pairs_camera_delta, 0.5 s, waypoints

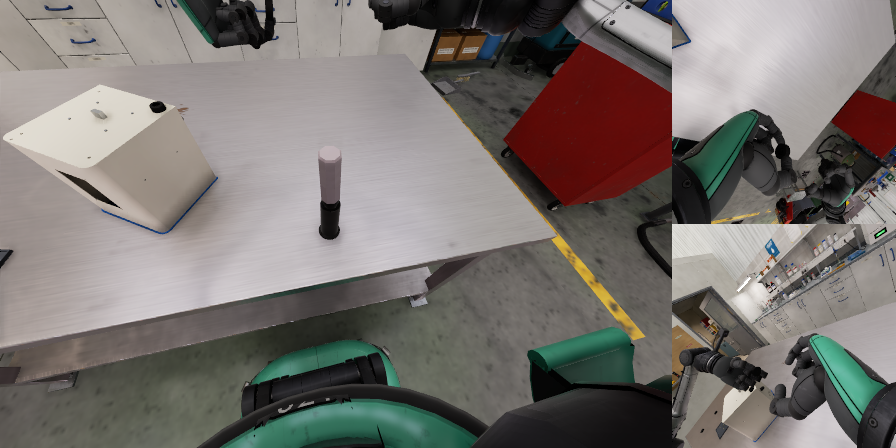R 34 -300 299, -95 29 7, -23 -87 44, 20, tips 17 22 107, 17 71 108, 7 44 74, -10 40 66, -21 39 59. L -83 -298 314, 99 3 16, 16 -31 -94, 10, tips 18 -29 106, 18 -62 108, 7 -45 65, -10 -42 58, -21 -41 53. Base. Camera 441, 5 -53 -85

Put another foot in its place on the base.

R: position x=+12 y=-4 z=-1 thumb thumb_x=+0 thumb_y=+0 thumb_z=+0 index index_x=+0 index_y=+0 index_z=+0 middle middle_x=+0 middle_y=+0 middle_z=+0 ring ring_x=+0 ring_y=+0 ring_z=+0 little little_x=+1 little_y=+0 little_z=+0 | L: position x=-118 y=+5 z=+21 rotation rx=+6.5 ry=-17.6 rz=+22.6 grip=-4 thumb thumb_x=+0 thumb_y=-2 thumb_z=-1 index index_x=+0 index_y=+4 index_z=-2 middle middle_x=+0 middle_y=+0 middle_z=+0 ring ring_x=+0 ring_y=+0 ring_z=+0 little little_x=+1 little_y=+1 little_z=+1 | base forward=+0 left=+0 turn_left=+0.0
